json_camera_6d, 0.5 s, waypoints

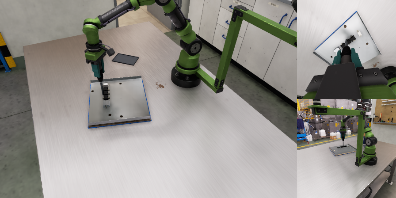R -230 -125 1024, 0 74 67, 33 -64 70, 30. Camera 752, 0 -74 -67
{"arm": {"position": [-0.230, -0.125, 1.024], "rotation": [-0.945, -0.221, 0.242, 0.328, -0.637, 0.698], "gripper": 0.030}}

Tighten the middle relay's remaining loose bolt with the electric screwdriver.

{"arm": {"position": [-0.230, -0.121, 1.027], "rotation": [-0.945, -0.222, 0.241, 0.328, -0.635, 0.699], "gripper": 0.000}}
